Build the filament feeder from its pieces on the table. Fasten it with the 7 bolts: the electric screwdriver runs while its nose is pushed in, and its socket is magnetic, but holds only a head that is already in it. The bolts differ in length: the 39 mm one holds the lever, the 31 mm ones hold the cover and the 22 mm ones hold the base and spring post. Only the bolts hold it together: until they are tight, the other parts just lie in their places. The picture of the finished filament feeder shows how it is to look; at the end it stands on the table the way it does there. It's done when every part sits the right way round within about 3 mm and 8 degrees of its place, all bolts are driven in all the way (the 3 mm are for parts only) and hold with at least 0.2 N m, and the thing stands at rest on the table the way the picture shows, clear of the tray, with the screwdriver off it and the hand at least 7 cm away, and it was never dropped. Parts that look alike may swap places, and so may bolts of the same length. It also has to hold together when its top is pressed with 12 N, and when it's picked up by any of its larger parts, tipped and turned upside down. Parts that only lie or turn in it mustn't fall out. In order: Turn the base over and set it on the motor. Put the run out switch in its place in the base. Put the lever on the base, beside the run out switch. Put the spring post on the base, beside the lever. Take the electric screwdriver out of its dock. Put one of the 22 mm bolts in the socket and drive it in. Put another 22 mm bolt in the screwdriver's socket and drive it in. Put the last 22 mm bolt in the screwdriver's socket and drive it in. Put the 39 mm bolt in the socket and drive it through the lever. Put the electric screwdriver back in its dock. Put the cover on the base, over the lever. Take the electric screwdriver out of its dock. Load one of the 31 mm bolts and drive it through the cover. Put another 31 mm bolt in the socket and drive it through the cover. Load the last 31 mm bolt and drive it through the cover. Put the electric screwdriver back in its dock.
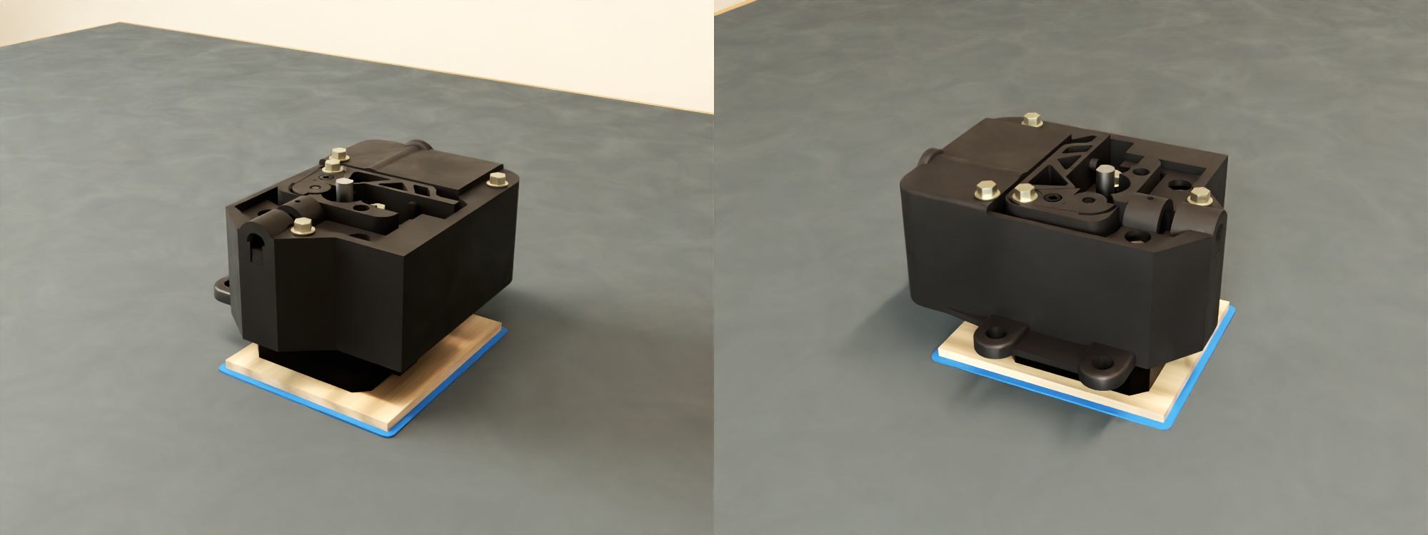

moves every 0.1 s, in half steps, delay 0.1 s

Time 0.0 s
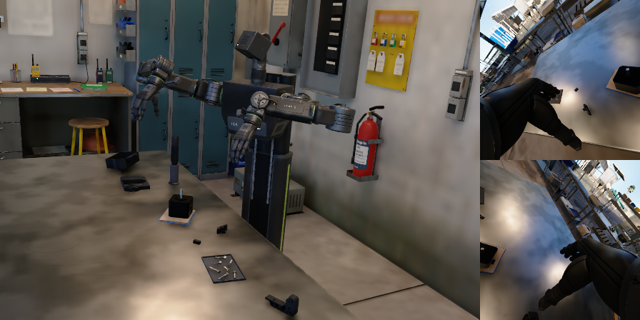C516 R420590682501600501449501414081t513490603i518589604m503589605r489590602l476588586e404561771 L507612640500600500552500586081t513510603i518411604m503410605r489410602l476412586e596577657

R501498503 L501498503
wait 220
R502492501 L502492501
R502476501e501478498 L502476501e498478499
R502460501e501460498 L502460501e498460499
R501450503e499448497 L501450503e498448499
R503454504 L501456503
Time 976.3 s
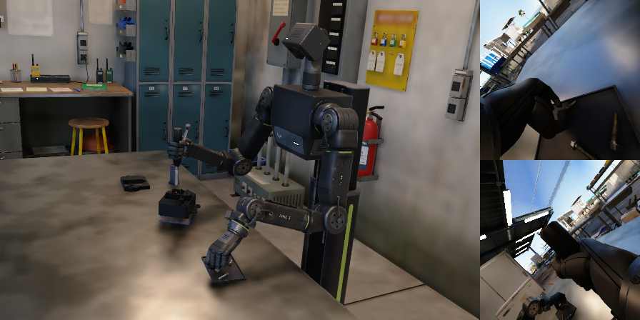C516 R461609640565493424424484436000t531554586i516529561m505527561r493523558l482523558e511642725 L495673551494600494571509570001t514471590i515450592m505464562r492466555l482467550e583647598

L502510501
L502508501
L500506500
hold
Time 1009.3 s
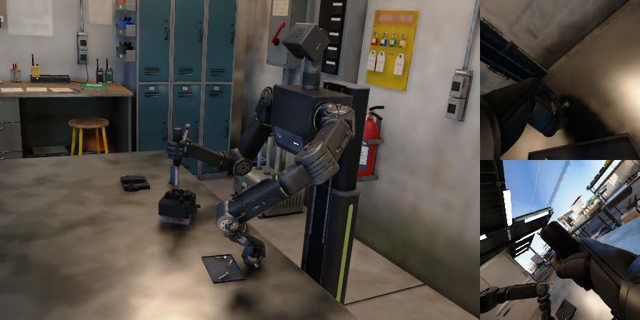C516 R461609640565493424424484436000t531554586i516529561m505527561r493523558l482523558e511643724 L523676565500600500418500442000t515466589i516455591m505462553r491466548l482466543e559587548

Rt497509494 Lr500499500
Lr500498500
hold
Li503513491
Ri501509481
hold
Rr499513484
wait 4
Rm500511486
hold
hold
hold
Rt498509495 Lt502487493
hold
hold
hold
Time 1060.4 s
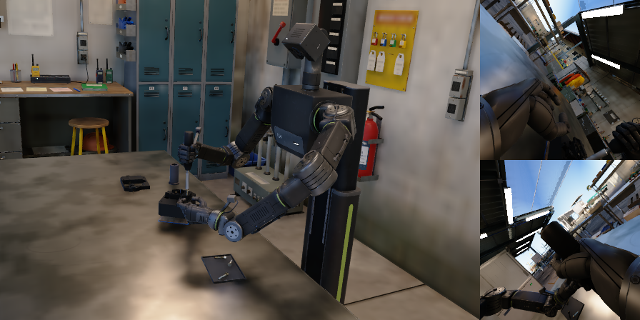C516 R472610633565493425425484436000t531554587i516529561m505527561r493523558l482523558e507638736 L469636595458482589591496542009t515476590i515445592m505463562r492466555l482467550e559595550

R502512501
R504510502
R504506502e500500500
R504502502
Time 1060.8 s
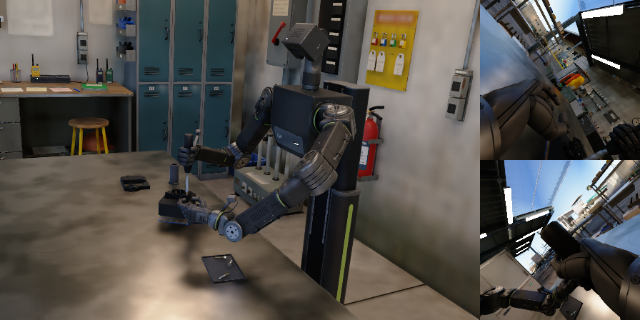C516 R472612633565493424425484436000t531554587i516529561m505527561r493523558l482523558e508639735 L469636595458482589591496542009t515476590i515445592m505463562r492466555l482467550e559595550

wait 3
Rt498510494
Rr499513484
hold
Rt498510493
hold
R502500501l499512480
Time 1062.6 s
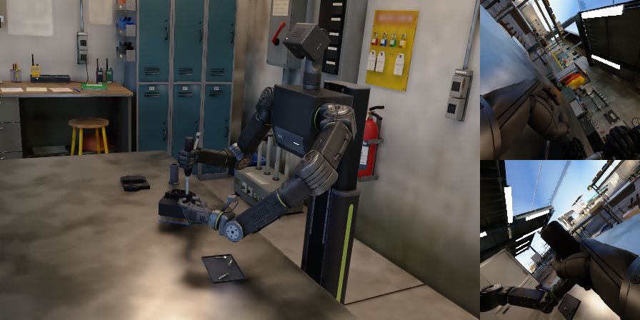C516 R472615633565494425425484436000t531554586i516529561m505527561r493524558l483523558e509639735 L469636595458482589591496542009t515476590i515445592m505463562r492466555l482467550e559595550

R499508502
Rm499511485
hold
hold
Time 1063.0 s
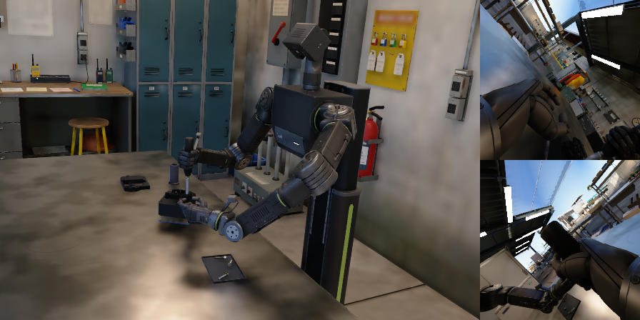C516 R472615633565494425425484436000t531554586i516529561m505527561r493523558l483523558e509639735 L469636595458482589591496542009t515476590i515445592m505463562r492466555l482467550e559595550

R498508504
Rt497509494
hold
hold
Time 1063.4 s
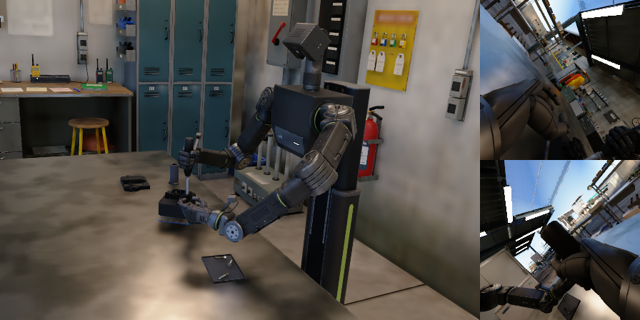C516 R472615633565494425425484436000t531554586i516529561m504527561r493523558l483523558e509639735 L469636595458482589591496542009t515476590i515445592m505463562r492466555l482467550e559595550

hold
R501508503
hold
Rm500511485l498511480
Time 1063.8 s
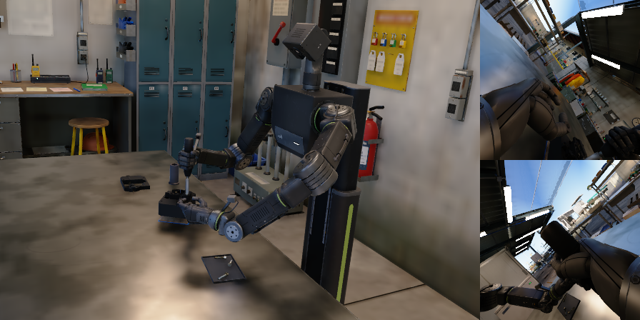C516 R472615633565494425425484436000t531554586i516529561m504527561r493523558l483523558e510639735 L469636595458482589591496542009t515476590i515445592m505463562r492466555l482467550e559595550

hold
R498508504
hold
hold
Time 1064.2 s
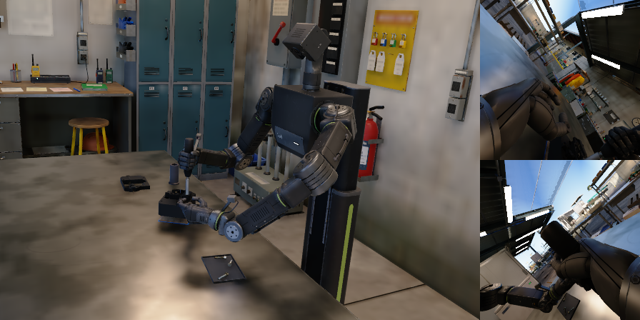C516 R472616633565494425425484436000t531554586i516529561m505527561r493523558l482523558e510640735 L469636595458482589591496542009t515476590i515445592m505463562r492466555l482467550e559595550

hold
R499508502l499512480
hold
R501508503
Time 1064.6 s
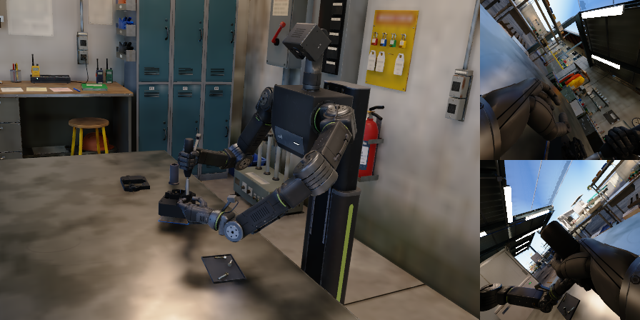C516 R472616633565494425425484436000t531554586i516529561m505527561r493523558l482523558e510640735 L469636595458482589591496542009t515476590i515445592m505463562r492466555l482467550e559595550

hold
hold
R498508504
hold
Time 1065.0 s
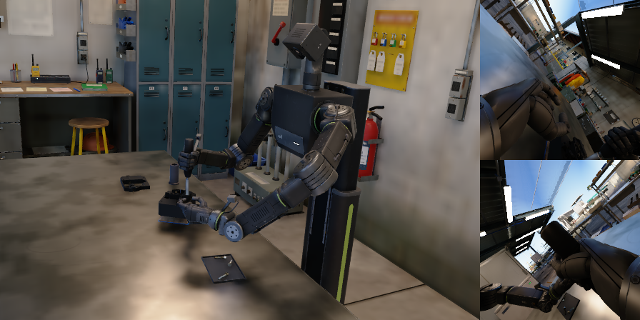C516 R472616633565494425425484436000t531554586i516529561m505527561r493523558l483523558e510640735 L469636595458482589591496542009t515476590i515445592m505463562r492466555l482467550e559595550

hold
R501508503
R501508503
R501508503
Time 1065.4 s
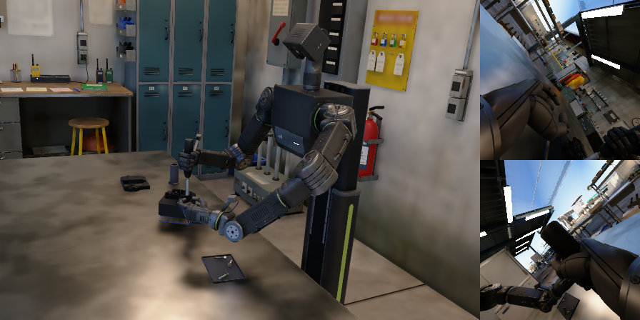C516 R472616633565494425425484436000t531554586i516529561m505527561r493523558l483523558e510640735 L469636595458482589591496542009t515476590i515445592m505463562r492466555l482467550e559595550

hold
R499510502
hold
hold
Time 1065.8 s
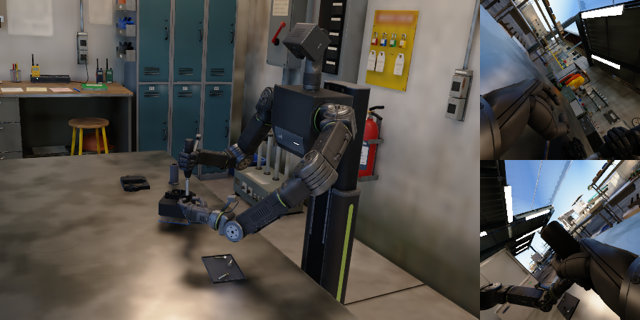C516 R472616633566494425425484436000t531554586i516529561m505527561r493523558l483523558e510640735 L469636595458482589591496542009t515476590i515445592m505463562r492466555l482467550e559595550

R498508504
Rm500511486
hold
hold
hold
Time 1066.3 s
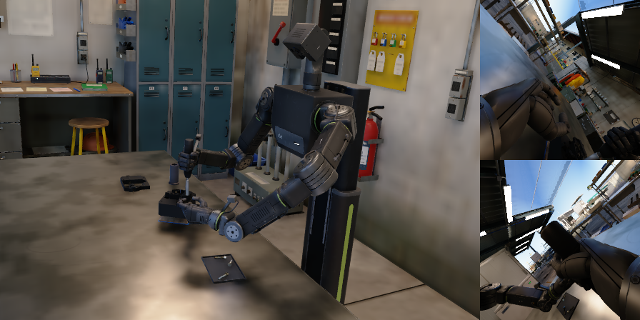C516 R472616633565495425425484436000t531554586i516529561m505527561r493523558l483523558e510640735 L469636595458482589591496542009t515476590i515445592m505463562r492466555l482467550e559595550

hold
hold
Rl498511480
Re550536442
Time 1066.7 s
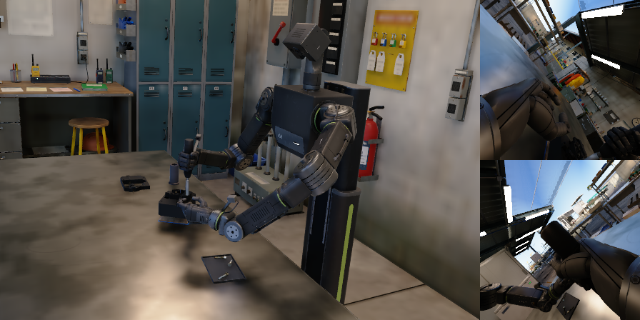C516 R472616633565494425425484436000t531554586i516529561m505527561r493523558l483523558e510640735 L469636595458482589591496542009t515476590i515445592m505463562r492466555l482467550e559595550

Rl499511480
hold
Rm499511486
R501502503
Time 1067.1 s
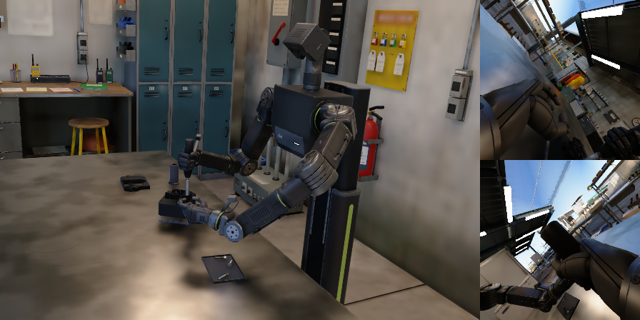C516 R472616633565495425425484436000t531554586i516529561m505527561r493523558l483523558e515644728 L469636595458482589591496542009t515476590i515445592m505463562r492466555l482467550e559595550

R499492502
R499476502
R501462503
R503450504
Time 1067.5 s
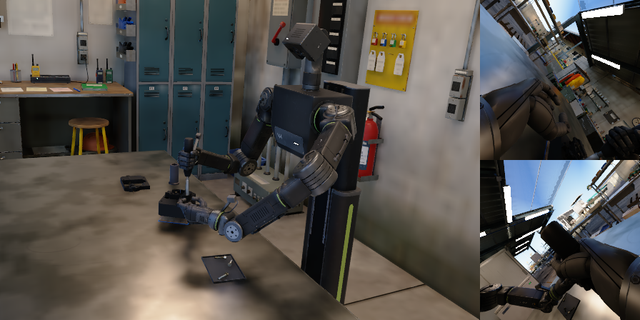C516 R472615633565494425425484436000t531554586i516529561m504527561r493523558l482523558e515644728 L469636595458482589591496542009t515476590i515445592m505463562r492466555l482467550e559595550

R505446504
R504458502
R502476501
hold
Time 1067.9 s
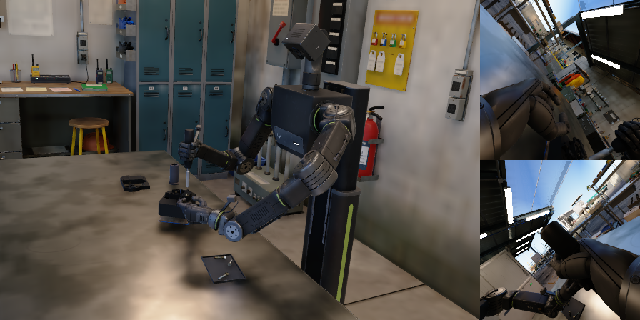C516 R472607633565494425425484436000t531554586i516529561m504527561r493523558l482523558e512642729 L469636595458482589591496542009t515476590i515445592m505463562r492466555l482467550e559595550

hold
hold
hold
R504498502500500500500m500511485r499513484
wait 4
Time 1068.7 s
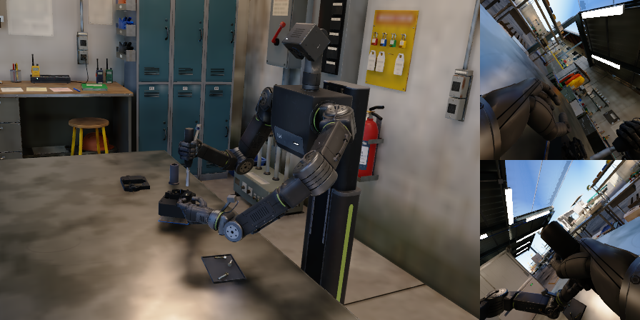C516 R472607633565493425425484436000t531554586i516529561m505527561r493523558l482523558e512642729 L469636595458482589591496542009t515476590i515445592m505463562r492466555l482467550e559595550

Rl498511480
hold
hold
hold
hold
Rr498513484l499512480
hold
Rl500512480
Rl499512480
hold
hold
hold
hold
hold
hold
hold
hold
Rm500511485
hold
hold
hold
Rl498511480
hold
hold
hold
Rr499513484
hold
hold
Rl499512480
hold
hold
hold
hold
hold
hold
hold
hold
hold
hold
hold
Rr498513484
hold
hold
hold
hold
hold
hold
hold
hold
hold
hold
hold
Rl499512480
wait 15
Rr499513484
hold
hold
Rt498509495
hold
hold
hold
hold
hold
Rl498511480
hold
hold
Rt498510493
hold
Rm500511486
Rl499512480
hold
hold
Rt497509494
hold
Rr498513484
hold
hold
hold
hold
hold
hold
hold
Rm499511485
hold
hold
hold
hold
hold
hold
hold
hold
hold
hold
Rm500511486
hold
hold
hold
hold
hold
hold
hold
hold
hold
hold
Rm500511485
hold
hold
hold
hold
hold
Rt497509495
hold
hold
Rr499513485
Rl499512480
hold
hold
hold
hold
Rt498509494
hold
hold
Rr498513484
hold
hold
hold
hold
hold
Rr499513484
hold
hold
hold
hold
hold
hold
hold
hold
Rl498511480
hold
hold
hold
Rr498513484
hold
Rl499512480
hold
hold
hold
hold
Rr498513483
hold
hold
Rt497509494
hold
hold
Rr499513484
hold
hold
hold
hold
hold
hold
hold
hold
hold
hold
hold
Rt498509495
hold
hold
hold
Rl499512480
hold
hold
hold
hold
hold
Rt498510493
hold
E487499
E460496
E426492
E396489
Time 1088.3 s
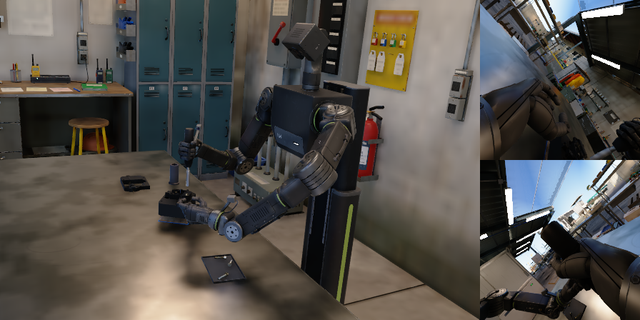C516 R472607633565493425425484436000t531554586i516529561m505527561r493523558l483523558e512642729 L469636595458482589591496542009t515476590i515445592m505463562r492466555l482467550e559595550

E377487
E374487
Rt497509494 E388489
E417492
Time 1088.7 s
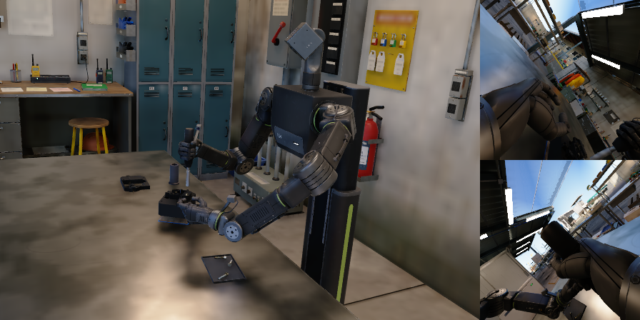C516 R472607633565493425425484436000t531554586i516529561m505527561r493523558l483523558e512642729 L469636595458482589591496542009t515476590i515445592m505463562r492466555l482467550e559595550

Rr498513484
hold
hold
hold
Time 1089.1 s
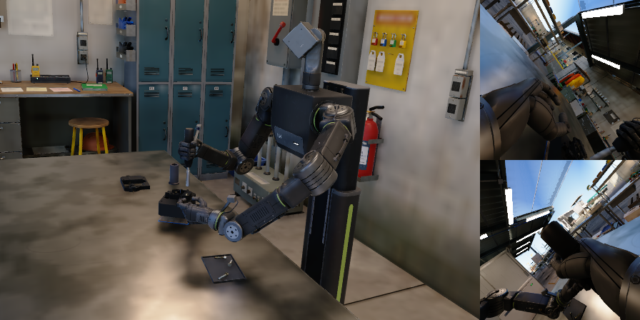C516 R472607633565493425425484436000t531554586i516529561m505527561r493523558l483523558e512642729 L469636595458482589591496542009t515476590i515445592m505463562r492466555l482467550e559595550

hold
hold
hold
hold
hold
Rl498511480
hold
hold
Rr499513484
hold
hold
Rl499512480
hold
hold
hold
hold
hold
hold
hold
hold
hold
Rr498513484
hold
hold
hold
hold
hold
hold
hold
Rl499512480
hold
hold
hold
hold
Rr499513484
hold
hold
hold
hold
hold
hold
hold
hold
hold
hold
Rr498513484
hold
hold
hold
hold
hold
hold
hold
hold
hold
hold
Rl498511480
hold
hold
hold
Rt498509495
Rr499513484
Rl499512480
hold
hold
hold
hold
hold
hold
hold
hold
hold
Rt497510493
hold
Rr498513484
hold
Rl499512480
hold
hold
Rt498509494
hold
hold
hold
hold
hold
hold
hold
Rt497509495
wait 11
Rt498509494
hold
Rr499513484
hold
hold
hold
Rl498511480 L503496497506498500500
L504494488513496501500
L506492476524492501500
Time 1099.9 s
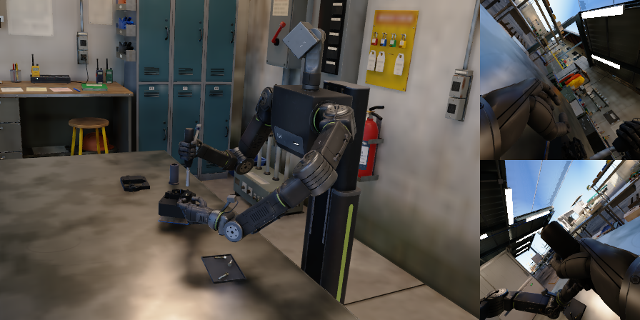C516 R472607633565493425425484436000t531554586i516529561m505527561r493523558l482523558e512642729 L469636595458481589591496542009t515476590i515445592m505463562r492466555l482467550e559595550

L506488466533490502500
L508484460541488501500
L509482456545486500500
Rl499512480 L509482456545486500500
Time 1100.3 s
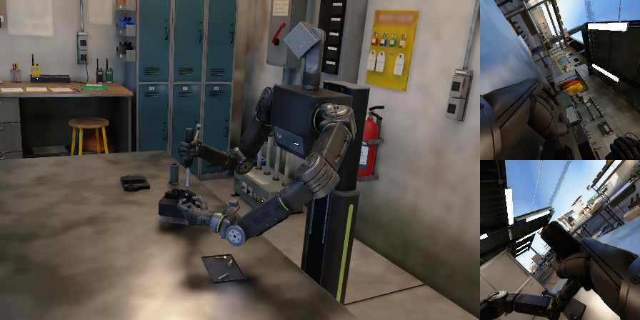C516 R472607633565493425425484436000t531554586i516529561m505527561r493523558l482523558e512642729 L470634590454467582588489545009t515476590i515445592m505463562r492466555l482467550e561598550

L507480457546486502500
Rm499511486 L509480456546486502500
L509480456546486502500
L509482458548486501500
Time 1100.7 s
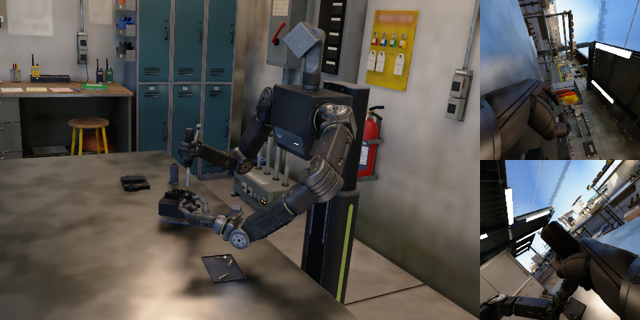C516 R472607633565493425425484436000t531554586i516529561m504527561r493523558l482523558e512642729 L470630581448447567585476548009t515476590i515445592m505463562r492466555l482467550e564600550

L508480458548486501500e510504498
L507480457546484502500
Rm500511486 L504476455545484500500
L505476457545486500500
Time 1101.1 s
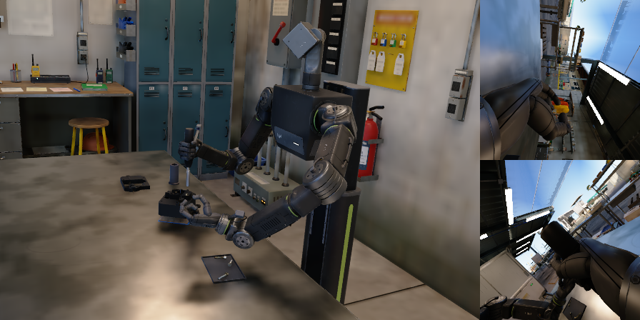C516 R472607633565493425425484436000t531554586i516529561m504527561r493524558l482523558e512642729 L471627573443431545581464546009t515476590i515445592m505463562r492466555l482467550e566601549

L505476457546486502500
Rt497509494 L508478458546486502500
L508478458548486501500
Rr498513485 L506478459548486501500
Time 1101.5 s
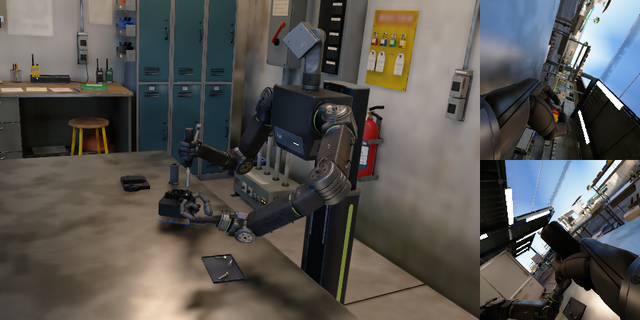C516 R472607633565493425425484436000t531554586i516529561m504527561r493523558l482523558e512642729 L472623564441422521577452542009t515476590i515445592m505463562r492466555l482467550e569601548

Ri502509481 L505478457546486502500
L505476457545486500500e509486495
L505476457545486500500
L506476459545486500500
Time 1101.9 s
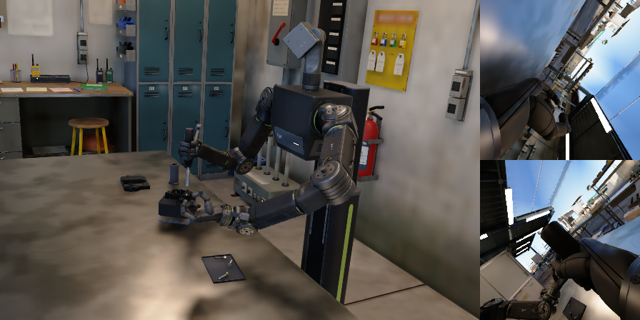C516 R472607633565493425425484436000t531554586i516529561m504527561r493524559l482523558e512642729 L473620557440420498575443535009t515476590i515445592m505463562r492466555l482467550e572600547

L505476457546486502500
Rr498513484 L506474459546486502500
Rm500511485 L506472459548486501500
L508472458545486500500
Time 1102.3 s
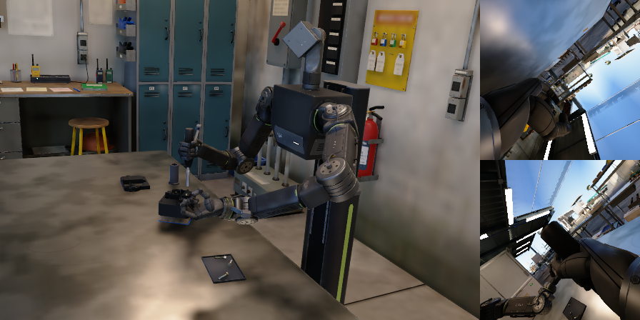C516 R472607633565493425425484436000t531554586i517529561m504527561r493524559l482523558e512642728 L473616548442425469572435523009t515476590i515445592m505463562r492466555l482467550e574597546

Rl499512480 L506472459546486502500
Rr499513484 L505472457546486502500
L503472458548486501500
L503472458547486499500
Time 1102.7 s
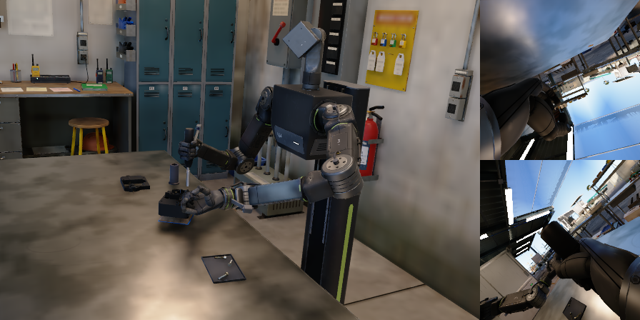C516 R472607633565493425425484436000t531554586i517529561m505527561r492524558l482523558e512642728 L474613541445435448571431512009t515476590i515445592m505463562r492466555l482467550e577594545

Ri501509481 L504472460545486500500
L505472462546486502500
L506474466546486504500
L507476467546486504500e503472492
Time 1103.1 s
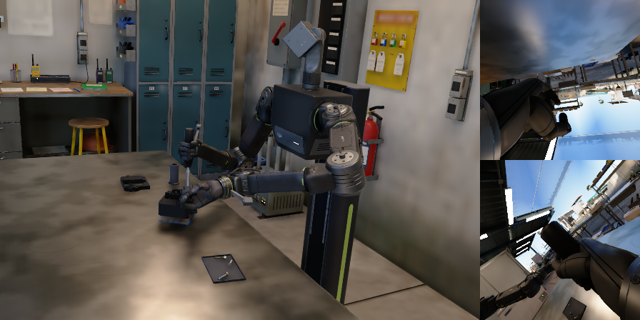C516 R472607633565493425425484436000t531554586i516529561m505527561r493524558l483523558e512642728 L475609532451454426571429498009t515476590i515445592m505463562r492466555l482467550e578590543

L508478471545488506500
Rt498509495 L510480477545488506500
L512482480546488508500
L513484484546488508500
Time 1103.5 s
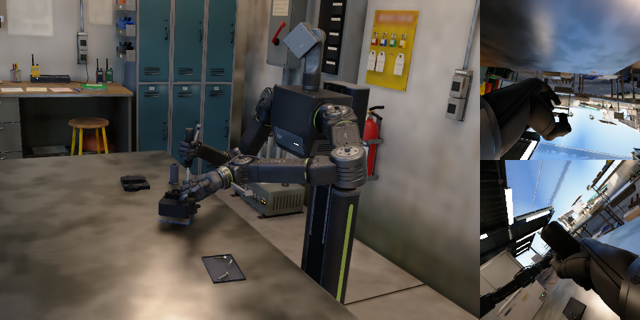C516 R472607633565493425425484436000t531554586i516529561m505527561r493524558l483523558e512643729 L476606527457471414573433486009t515476590i515445592m505463562r492466555l482467550e580586542

L513488489546488508500
L514492492547490510500
L514494497546490512500
L517496500544490513500
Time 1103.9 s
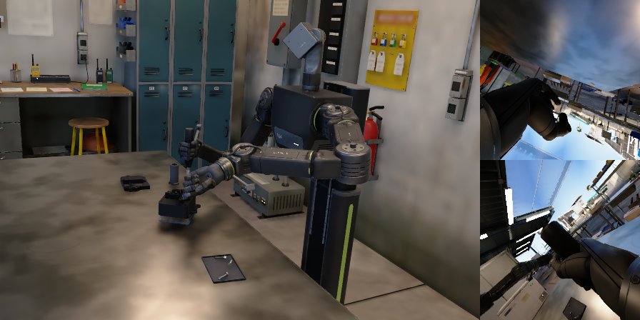C516 R472607633565493425425484436000t531554587i516529561m505527561r493524558l483523558e512643729 L478605524465497406578443473009t515476590i515445592m505463562r492466555l482467550e582583542

L519498504544488513500
L519500505544488513500
L518500508544490515500
R495494515501504502500t498510493 L518500508544490515500
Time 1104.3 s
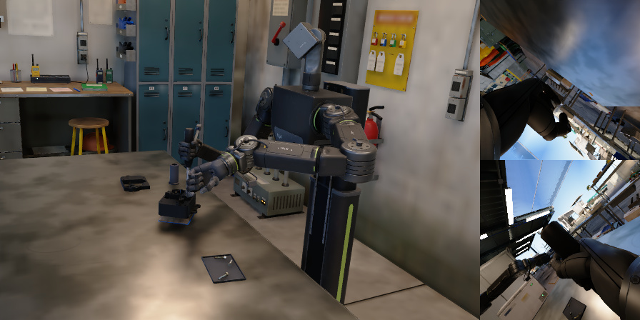C516 R472607633565493425425484436000t531554587i516529561m505527561r493524558l483523558e512643729 L481606524470516406583456466009t515476590i515445592m505463562r492466555l482467550e584582541

R488488537501512502500 L519498505544490515500
R478480566501522502500 L519500505544490515500
R470474593501530502500 L520498507544490515500
R462468613500536500500 L520500507544488515500
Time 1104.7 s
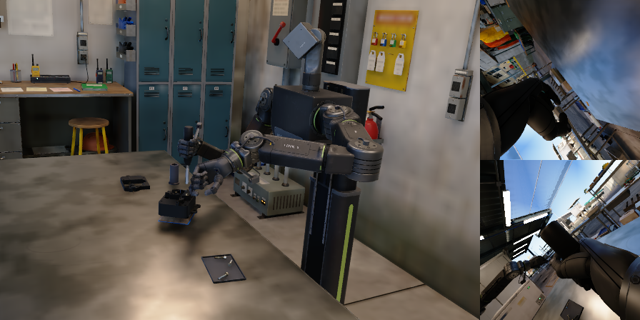C516 R470605637561493421421484441000t531554586i516529561m505527561r493524558l483523558e513642732 L484607525473540412589475461009t515476590i515445592m505463562r492466555l482467550e588581541

R457466622498540501500e542478580 L520500507544488515500e522488500
R456470624498540501500t497509494 L519502505544490513500
R454474621498540501500r498513483l498511480 L519502505544490515500
R456480620500540500500 L519502505544490515500
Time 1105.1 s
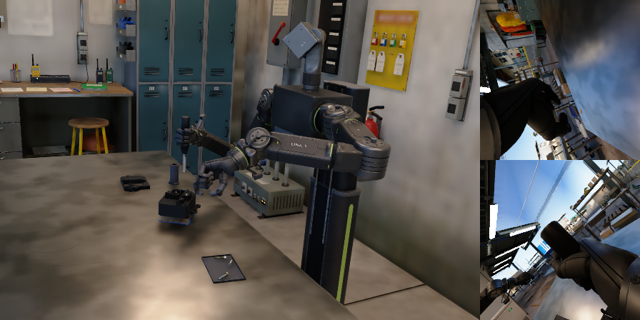C516 R462600656542493409410484459000t531554586i516529561m505527561r493524558l483523558e520639746 L487608526475560424593493463009t515476590i515445592m505463562r492466555l482467550e593580541

R458482619501542502500 L519502505544490515500
R457488622501542502500 L520500503544490515500
R457494622501542502500 L520502503544490515500
R455502622498542501500 L522502502544488515500
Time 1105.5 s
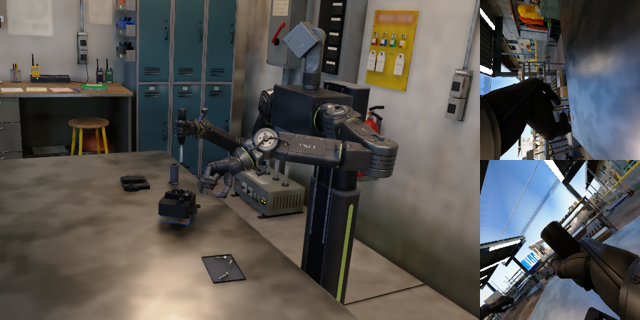C516 R454598676519494402403484482000t531554586i516529561m505527561r493523558l482523557e529636754 L490609528473575440595510469009t515476590i515445592m505463562r492466555l482467550e598578542

R457510622498542501500l499512480 L520502503544488515500
R458516624500542500500 L520502503544490515500
R460522623500542500500 L519504505544490515500
R461524620500542500500 L521504505544490515500
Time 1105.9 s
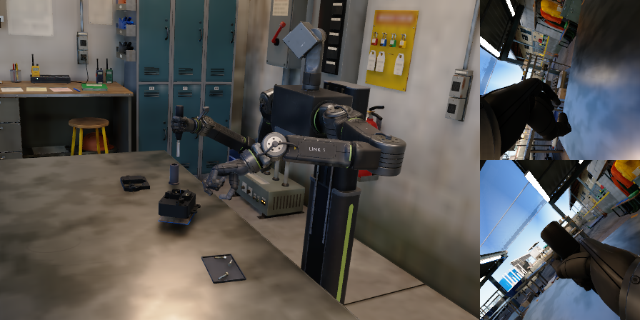C516 R445599696496493400401484505000t531554586i516529561m505527561r493523558l482523558e537636756 L493610529469586459595525480009t515476590i515445592m505463562r492466555l482467550e603577543

R459528617500542500500 L521504505544490515500
R460534608500540500500r499513484 L522506502544490513500
R463542600500538500500 L520506503544490513500
R474550577500530500500 L518504502538490511500
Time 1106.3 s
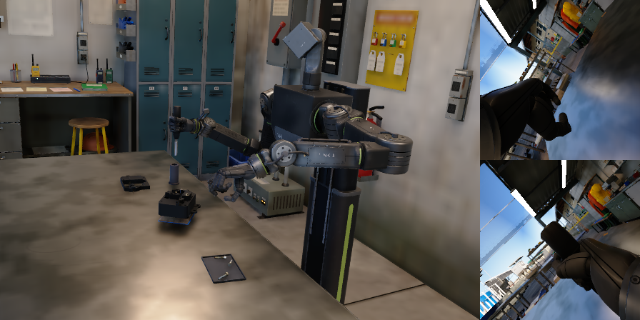C516 R438604716473493404405484528000t531554586i516529561m505527561r493523558l482523558e542638754 L496611530463591480593536493009t515476590i515445592m505463562r492466555l482467550e607576544

R484554547 L516504502531492509500
R493544522i502509481 L511502502520496507500
R498526507l499512480 L507500502510498505500
L504500500
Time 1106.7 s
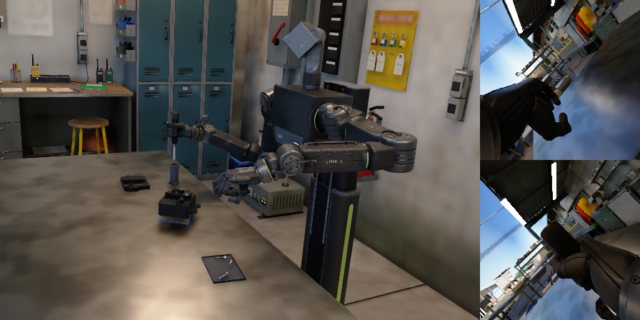C516 R433612726461492408410484540000t531554586i516529561m505527561r493523558l482523558e543641749 L498611531459591496591542505009t515476590i515445592m505463562r492466555l482467550e610575545

R503502501
hold
Rr498513484
R503498501502500499500
hold
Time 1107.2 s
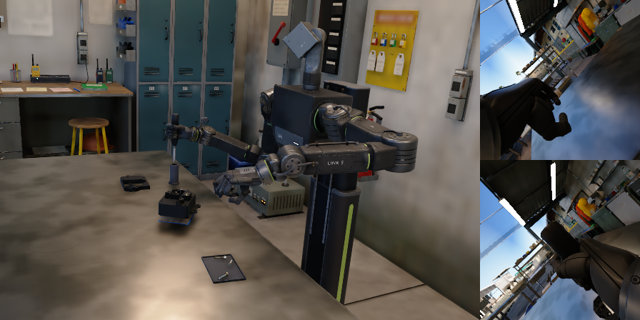C516 R433613726460492408410484540000t531554586i517529561m505527561r493523558l483523558e543641748 L498612531458591497590542506009t515476590i515445592m505463562r492466555l482467550e611575545

hold
hold
Ri501509481
hold
hold
Rm500511486
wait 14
Rr499513485
hold
hold
Ri502509482
Rl498511480
hold
hold
hold
hold
hold
Rl499512480
hold
Rr498513484
hold
hold
Ri501509482
hold
hold
hold
hold
hold
hold
Rr499513484
hold
hold
hold
hold
hold
R504506500502500499500
R509514501
R510532498504502499500
